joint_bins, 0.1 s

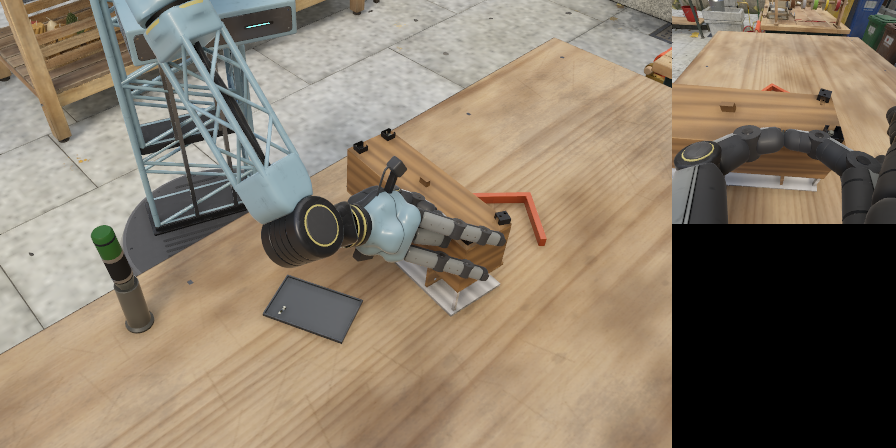R joints 16 60 26 83 45 68 -43, 772 244 941, -22 89 -40, 97 25 1, 0, tips 0 -12 158, 30 114 165, 0 8 160, -30 118 163. Torso joints 504. Base. Camera 1377 -184 1638, -65 28 -71, 39 92 0

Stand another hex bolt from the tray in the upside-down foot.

128 128 128 128 128 128 128 0 128 128 128 128 128 128 128 128 128 128 128 128 128 128 128 128
